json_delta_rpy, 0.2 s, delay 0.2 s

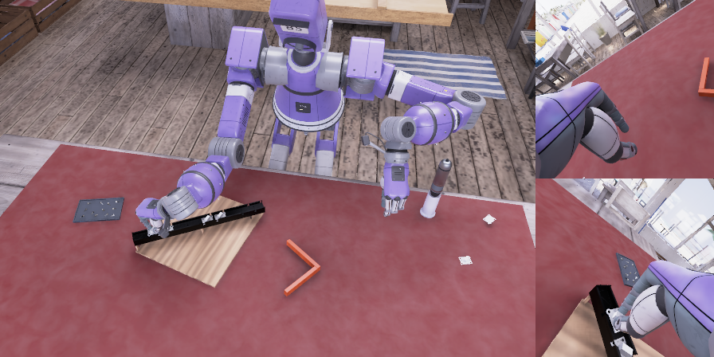R 593 -362 78, -14 -13 -98, -23 -96 16, 0, tips 16 36 124, 16 54 126, 6 45 64, -10 42 57. L 468 294 174, 0 0 -100, -98 -18 0, 9, tips 15 -30 125, 15 -64 126, 7 -44 74, -10 -40 66. Base. Camera 1326 144 1082, -70 -15 -70, -20 98 -1

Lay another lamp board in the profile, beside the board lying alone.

{"right": {"position": {"x": -0.1, "y": -0.5, "z": -1.6}, "rotation": {"roll": 1.7, "pitch": -2.9, "yaw": 0.0}}}
